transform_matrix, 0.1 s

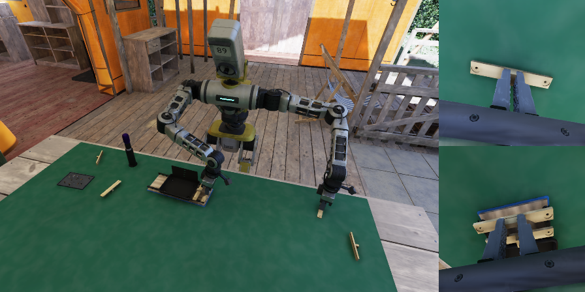R 436 1 48, -4 -18 -98, 100 -8 -2, 17. L 353 528 18, 0 -1 -100, 97 -23 0, 7. Base. Camera 1148 238 852, -78 -21 -59, -27 96 2
right matrix: 0.073 0.997 -0.038 0.436 0.981 -0.079 -0.176 0.001 -0.178 -0.024 -0.984 0.048; gripper: 0.017
left matrix: 0.230 0.973 -0.001 0.353 0.973 -0.230 -0.008 0.528 -0.008 0.001 -1.000 0.018; gripper: 0.007
base: 0.000 0.000 0.000

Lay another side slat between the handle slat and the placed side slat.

right matrix: 0.073 0.997 -0.038 0.436 0.981 -0.078 -0.176 0.001 -0.178 -0.024 -0.984 0.043; gripper: 0.000
left matrix: 0.230 0.973 -0.001 0.353 0.973 -0.230 -0.007 0.528 -0.007 0.001 -1.000 0.018; gripper: 0.000
